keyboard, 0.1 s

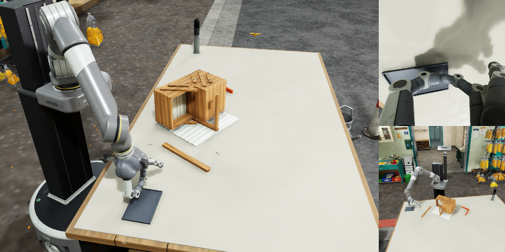R -172 831 870, 18 98 12, 33 -17 93, 0, tips 0 -13 158, 30 111 168, 0 8 159, -30 114 165. Base. Camera 855, 0 55 84, 100 0 0

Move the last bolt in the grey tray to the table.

> r4 ring 0 -4 2
